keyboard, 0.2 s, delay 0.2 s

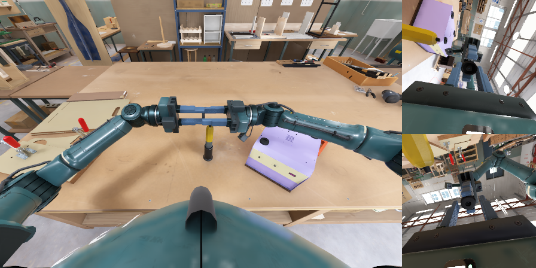R 15 267 338, -100 0 -1, 1 0 -100, 48. L -1 267 339, 100 1 0, 1 -100 0, 34. Base. Head 0 46. Camera 558, 0 72 69, 100 0 0

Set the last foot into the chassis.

R> x3 L> x5
